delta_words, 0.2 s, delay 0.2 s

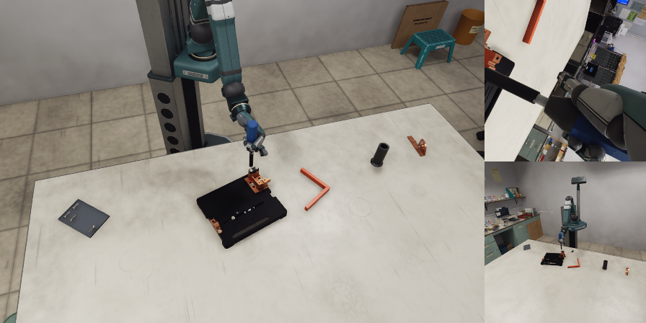R 18 838 733, -31 40 -86, 94 0 -34, 0, tips 67 95 79, 21 32 80, 5 27 67. Base. Camera 1047, 0 76 65, 100 0 0

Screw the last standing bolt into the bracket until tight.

R up 3 away 1 tipaway 0 open 1t498500501i501500489m500505491 B500500500
